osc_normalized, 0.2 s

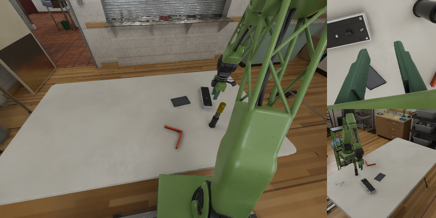R 664 -130 171, -1 0 -100, -100 3 1, 39. Base. Head 2 48. Camera 19 197 747, 67 2 -74, 3 -100 0

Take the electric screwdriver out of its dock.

[-0.222, 0.007, 0.176, 0.048, 0.015, 0.324, 0.12, 0.000, 0.000, 0.000, 0.000, 0.000]
